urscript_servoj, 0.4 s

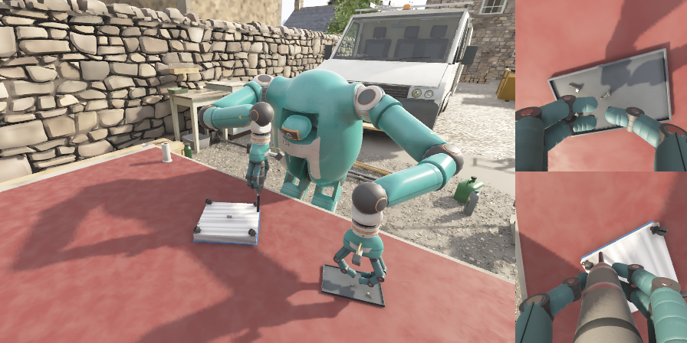R joints 88 26 -57 98 75 -105 75, 430 24 903, 2 -1 -100, 99 17 2, 24, tips 0 -21 145, 12 20 146, -12 20 146. L joints 54 66 -39 87 -111 88 -59, 504 404 786, 0 7 -100, 7 -99 -7, 8, tips 0 13 129, 12 -12 130, -12 -12 130. Torso joints 446. Base. Camera 1048 486 1312, -72 -55 -43, -61 79 2
servoj([1.5439, 0.4584, -1.0026, 1.7066, 1.3036, -1.8257, 1.3098]) # right
rq_move(206) # right
set_thumb([0.000, -0.021, 0.145]) # right
set_index([0.012, 0.020, 0.146]) # right
set_middle([-0.012, 0.020, 0.146]) # right
servoj([0.9441, 1.1536, -0.6844, 1.5099, -1.9324, 1.5421, -1.0297]) # left
rq_move(238) # left
set_thumb([0.000, 0.013, 0.129]) # left
set_index([0.012, -0.012, 0.130]) # left
set_middle([-0.012, -0.012, 0.130]) # left
set_torso([0.446])
set_base([0.000, 0.000, 0.0000])

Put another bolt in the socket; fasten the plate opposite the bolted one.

servoj([1.5453, 0.4601, -1.0097, 1.7068, 1.3034, -1.8194, 1.3393]) # right
rq_move(236) # right
set_thumb([0.000, 0.000, 0.136]) # right
set_index([0.012, 0.002, 0.139]) # right
set_middle([-0.012, 0.004, 0.140]) # right
servoj([0.9458, 1.1545, -0.6833, 1.5100, -1.9317, 1.5430, -1.0301]) # left
